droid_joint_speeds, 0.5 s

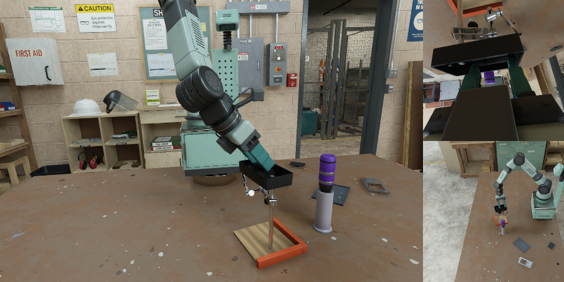R joints 19 40 20 111 34 49 45, 415 80 212, -17 62 -76, -96 -28 -1, 48. Camera 917 -73 391, -97 7 -24, 8 100 -4

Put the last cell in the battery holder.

[-0.01, 0.02, 0.00, 0.00, 0.00, -0.02, 0.00, 0.60]
